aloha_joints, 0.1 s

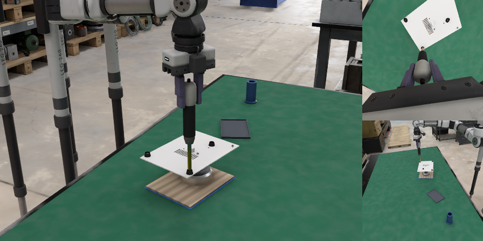R joints 78 100 -86 79 -81 95 -148, 707 -361 289, 0 0 -100, 50 86 0, 35. Torso joints 687. Base. Camera 1153 -1236 670, -43 81 -40, 88 47 -1
[1.362, 1.746, -1.507, 1.386, -1.412, 1.662, -2.577, 0.31, 0.687, 0.000, 0.000, 0.000]

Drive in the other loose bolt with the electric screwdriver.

[1.360, 1.748, -1.507, 1.380, -1.412, 1.663, -2.580, 0.23, 0.687, 0.000, 0.000, 0.000]
